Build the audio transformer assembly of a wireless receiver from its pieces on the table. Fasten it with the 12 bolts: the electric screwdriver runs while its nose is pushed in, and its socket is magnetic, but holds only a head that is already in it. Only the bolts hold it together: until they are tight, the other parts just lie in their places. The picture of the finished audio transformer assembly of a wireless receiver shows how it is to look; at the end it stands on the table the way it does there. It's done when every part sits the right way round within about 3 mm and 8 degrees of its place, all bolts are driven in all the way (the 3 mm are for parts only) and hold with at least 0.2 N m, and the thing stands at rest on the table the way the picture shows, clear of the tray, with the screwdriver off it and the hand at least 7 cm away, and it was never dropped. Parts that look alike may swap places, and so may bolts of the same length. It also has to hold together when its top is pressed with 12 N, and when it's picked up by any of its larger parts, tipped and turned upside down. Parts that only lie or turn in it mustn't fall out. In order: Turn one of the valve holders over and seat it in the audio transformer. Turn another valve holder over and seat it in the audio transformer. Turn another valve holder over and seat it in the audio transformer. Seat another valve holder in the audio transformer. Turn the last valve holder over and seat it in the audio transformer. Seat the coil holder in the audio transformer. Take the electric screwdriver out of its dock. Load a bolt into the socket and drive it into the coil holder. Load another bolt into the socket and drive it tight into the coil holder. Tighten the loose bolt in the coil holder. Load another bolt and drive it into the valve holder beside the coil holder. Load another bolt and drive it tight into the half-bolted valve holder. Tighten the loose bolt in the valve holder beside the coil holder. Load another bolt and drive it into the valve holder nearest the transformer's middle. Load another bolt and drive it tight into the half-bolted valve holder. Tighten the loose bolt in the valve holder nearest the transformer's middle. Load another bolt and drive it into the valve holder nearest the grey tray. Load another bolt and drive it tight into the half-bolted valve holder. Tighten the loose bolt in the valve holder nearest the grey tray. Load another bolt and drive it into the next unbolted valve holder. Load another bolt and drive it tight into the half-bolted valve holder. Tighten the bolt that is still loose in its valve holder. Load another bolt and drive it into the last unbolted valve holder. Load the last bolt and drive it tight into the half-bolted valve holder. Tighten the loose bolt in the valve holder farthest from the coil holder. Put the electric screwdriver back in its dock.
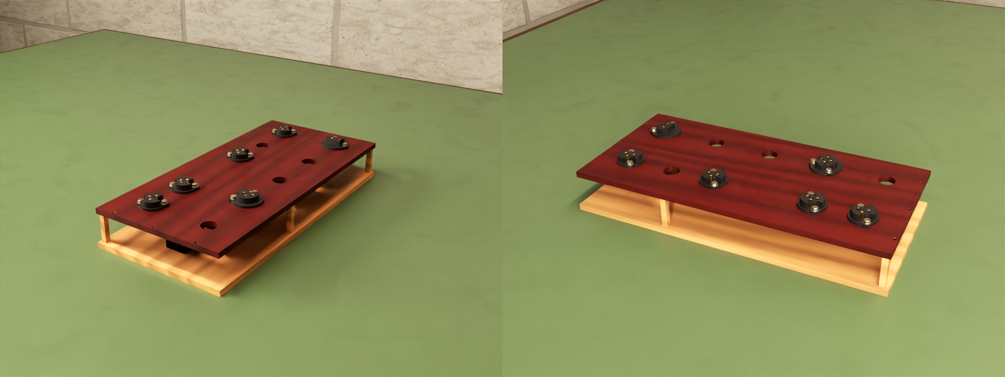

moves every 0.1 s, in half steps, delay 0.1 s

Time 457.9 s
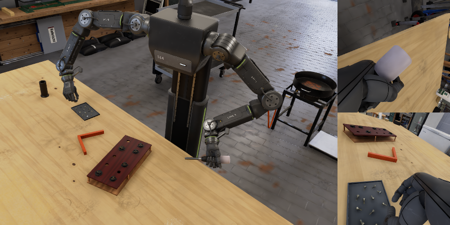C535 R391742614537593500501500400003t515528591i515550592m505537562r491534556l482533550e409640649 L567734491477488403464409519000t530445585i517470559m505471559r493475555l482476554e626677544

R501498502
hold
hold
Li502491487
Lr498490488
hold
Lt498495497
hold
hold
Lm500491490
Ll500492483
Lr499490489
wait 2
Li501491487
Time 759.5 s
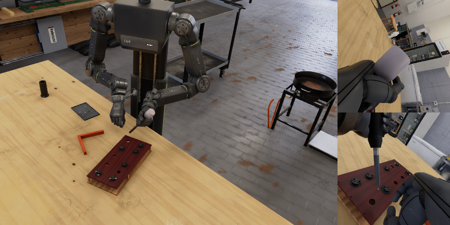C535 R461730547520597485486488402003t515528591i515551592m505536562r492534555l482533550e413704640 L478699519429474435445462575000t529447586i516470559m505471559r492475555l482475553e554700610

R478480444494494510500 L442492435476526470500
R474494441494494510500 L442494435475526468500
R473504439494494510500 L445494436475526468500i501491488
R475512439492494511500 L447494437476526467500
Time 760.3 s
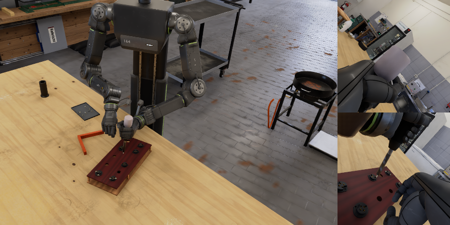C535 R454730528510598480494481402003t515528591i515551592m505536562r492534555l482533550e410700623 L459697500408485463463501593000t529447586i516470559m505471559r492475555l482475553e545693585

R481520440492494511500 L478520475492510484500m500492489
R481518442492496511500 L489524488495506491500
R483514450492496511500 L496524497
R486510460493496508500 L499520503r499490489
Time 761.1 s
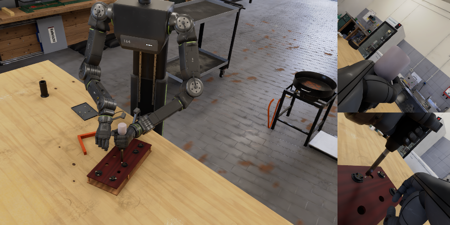C535 R448736511501597474502474403003t515528591i515551592m505536562r492534555l482533550e412696612 L454704494404492472471512595000t529447586i517470559m505471558r493475555l482475553e541688576

hold
hold
L501498502499500498500
hold
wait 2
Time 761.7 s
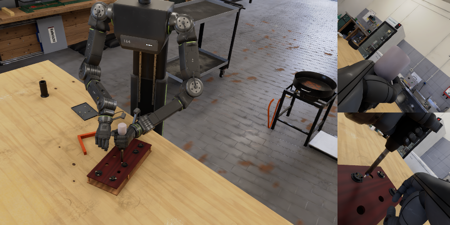C535 R448736510500597474502474403003t515528591i515551592m505536562r492534555l482533550e412696612 L454704494404492472471512595000t529447586i517470559m505471559r492475555l482475553e541688575

L499496503
hold
Lm500491490
Ll499492486
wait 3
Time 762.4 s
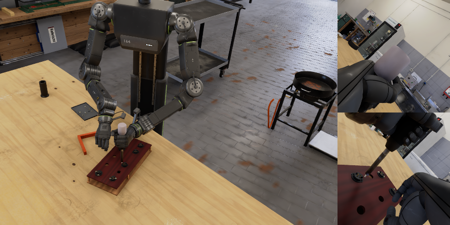C535 R448736510500597474502474403003t515528591i515551592m505536562r492534555l482533550e412696612 L454704494404492472471512595000t529447586i517470559m505471559r492475556l482475553e541688575

hold
Li501491489
Lr499491488l500492485
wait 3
Lm499491490
hold
L499500503
L500506504
L500510504
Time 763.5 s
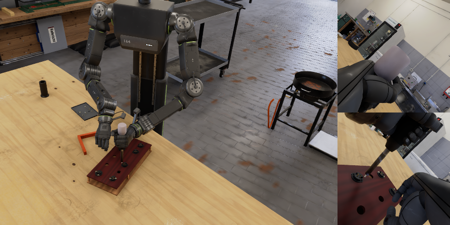C535 R448736510500597474502474403003t515528591i515551592m505536562r492534555l482533550e412696612 L454704494404493472471512595000t529447586i517470559m504471559r492475555l482475553e541688575

L499512503
L497510504
L497508504
L499504503
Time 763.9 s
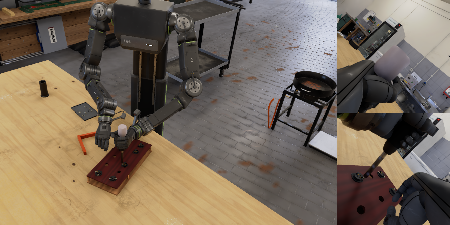C535 R448736510500597474502474403003t515528591i515551592m505536562r492534555l482533550e412696612 L454706495404492472471512595000t529447586i517470559m504471559r492475555l482475553e540688575

Ll501491485
hold
hold
L499500503
Li501491488
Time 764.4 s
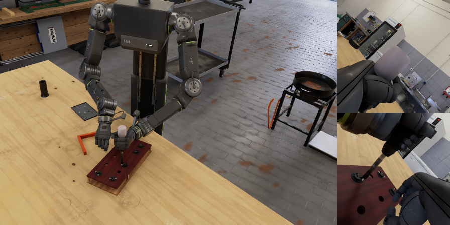C535 R448736510500597474502474403003t515528591i515551592m505536562r492534555l482533550e412696612 L454707495404492472471512595000t529447586i517470559m504471559r492475555l482475553e539688575

Lm500492490
L500498500l500492485
Lr499490489
hold
L501500502
Ll500492485
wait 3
Ll499492485
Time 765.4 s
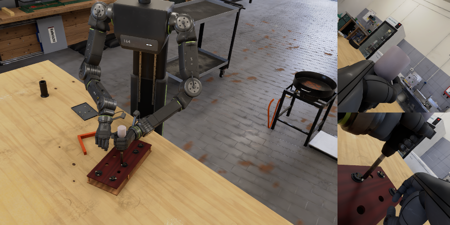C535 R448736510500597474502474403003t515528591i515551592m505536562r492534555l482533550e412696612 L453707494404493472471512595000t529447586i516470559m505471559r493475556l482475553e539688575

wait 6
Ll500492484
hold
hold
hold
hold
Li502491488
L502496504
L502492504r499491488
hold
hold
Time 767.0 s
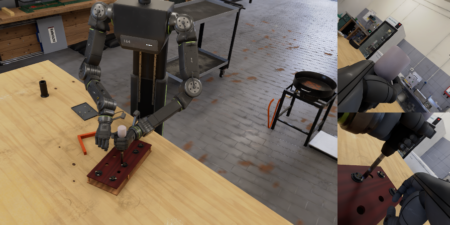C535 R448736510500597474502474403003t515528591i515551592m505536562r492534555l482533550e412696612 L454707494404493472471512595000t529447586i517470559m505471559r493475555l482475553e539688575

Ll501491484
hold
hold
hold
Li501491488
Ll500491485
hold
hold
hold
hold
hold
Ll499492485
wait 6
Lr498490489
hold
L499498503
Lr499490489
L497500504m500492490l501491485
Ll500491485
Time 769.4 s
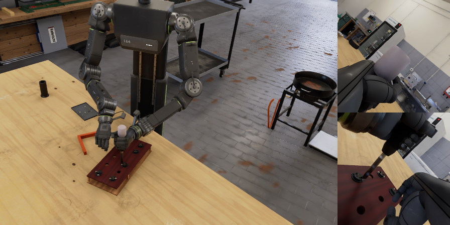C535 R448736510500597474502474403003t515528591i515551592m505536562r492534555l482533550e412696612 L454707494404492472471512595000t529447586i517470559m505471559r492475555l482475553e540688575

L499500503
hold
L503498501
hold
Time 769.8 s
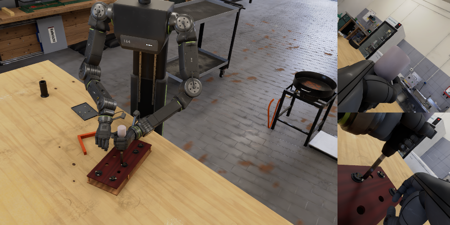C535 R448736510500597474502474403003t515528591i515551592m505536562r492534555l482533550e412696612 L453707495404492472471512595000t529447586i517470559m505471559r492475555l482475553e539688575

L501498502
hold
L497498504
hold
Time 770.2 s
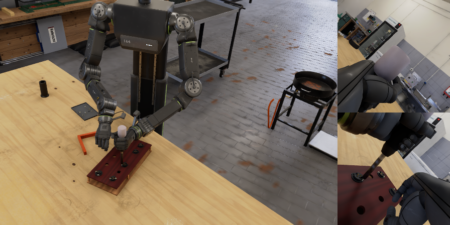C535 R448736510500597474502474403003t515528591i515551592m505536562r492534555l482533550e412696612 L454707494404492472471512595000t529447586i517470559m505471559r492475555l482475553e539688575

L500498504
L501498502
L503500501i501490489
L500500500
hold
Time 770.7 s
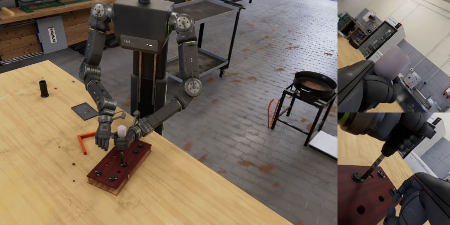C535 R448736510500597474502474403003t515528591i515551592m505536562r492534555l482533550e412696612 L454707494404493472471512595000t529447586i516470559m505471559r492475556l482475553e539688575

L499498503
hold
hold
hold
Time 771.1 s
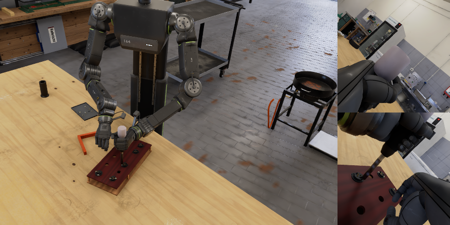C535 R448736510500597474502474403003t515528591i515551592m505536562r492534555l482533550e412696612 L454708494404493472471512595000t529447586i516470559m505471559r492475556l482475553e539688575

hold
L499498503i501491488
Lr499490488
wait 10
Li502491488
hold
hold
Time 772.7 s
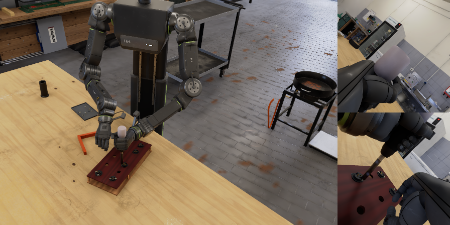C535 R448736510500597474502474403003t515528591i515551592m505536562r492534555l482533550e412696612 L454708494404493472471512595000t529447586i517470559m505471559r492475555l482475553e539688575

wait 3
L500496504
hold
L502498504
L502500504
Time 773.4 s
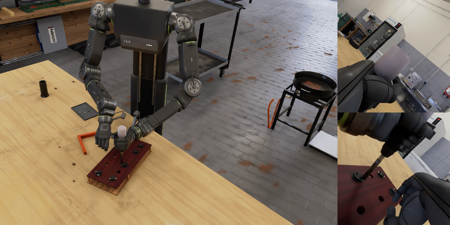C535 R448736510500597474502474403003t515528591i515551592m505536562r492534555l482533550e412696612 L454708495404493472471512595000t529447586i517470559m505471559r493475555l482475553e539688575

L501504502i501491488
L499506503
L499506503
L498506505
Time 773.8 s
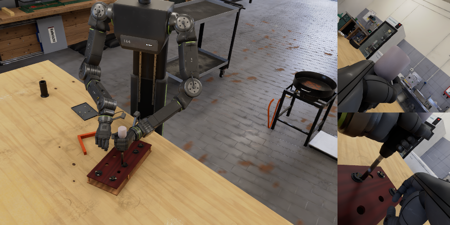C535 R448736510500597474502474403003t515528591i515551592m505536562r492534555l482533550e412696612 L454708495404492472471512595000t529447586i517470559m505471559r493475555l482475553e539688575

L497506504
L496506502
hold
L499504503
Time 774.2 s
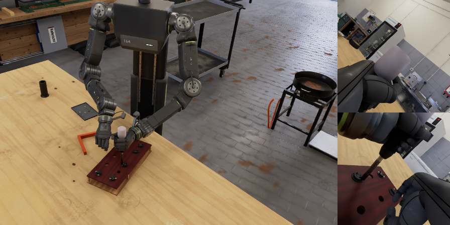C535 R448736511500597474502474404003t515528591i515551592m505536562r492534555l482533550e412696612 L454709495404493472471513595000t529447586i517470559m505471559r493475555l482475553e538688575

hold
L502504504
L500504504
L498502505
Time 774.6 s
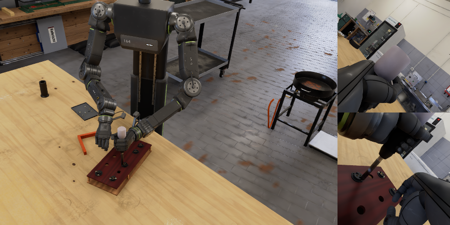C535 R448736511500597474502474404003t515528591i515551592m505536562r492534555l482533550e412696612 L454709495404494472471513595000t529447586i517470559m505471559r493475555l482475553e539688575

L496502505m499492490
hold
L497504504
L500504504l499492486
